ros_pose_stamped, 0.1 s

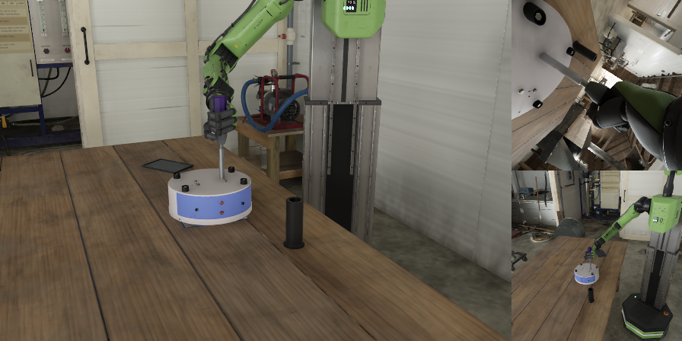R 518 -407 232, 84 -52 -15, 51 85 -14, 0, tips 35 63 103, 20 37 69, 5 37 68, -9 33 64. Base. Camera 1683 -237 508, -95 -4 -31, -4 100 -1
pose: {position: {x: 0.5176, y: -0.4066, z: 0.2316}, orientation: {x: 0.158, y: 0.743, z: -0.222, w: 0.611}}
gripper: {position: 0.0000}
thumb: {thumb_x: 0.0351, thumb_y: 0.0635, thumb_z: 0.1027}
index: {index_x: 0.0199, index_y: 0.0371, index_z: 0.0689}
middle: {middle_x: 0.0053, middle_y: 0.0367, middle_z: 0.0681}
ring: {ring_x: -0.0094, ring_y: 0.0327, ring_z: 0.0639}
base: {forward: 0.0000, left: 0.0000, turn_left: 0.000}

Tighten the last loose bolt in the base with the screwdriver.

pose: {position: {x: 0.5166, y: -0.4079, z: 0.2281}, orientation: {x: 0.162, y: 0.746, z: -0.226, w: 0.605}}
thumb: {thumb_x: 0.0331, thumb_y: 0.0675, thumb_z: 0.1007}
index: {index_x: 0.0215, index_y: 0.0441, index_z: 0.0569}
middle: {middle_x: 0.0047, middle_y: 0.0455, middle_z: 0.0569}
ring: {ring_x: -0.0099, ring_y: 0.0415, ring_z: 0.0517}
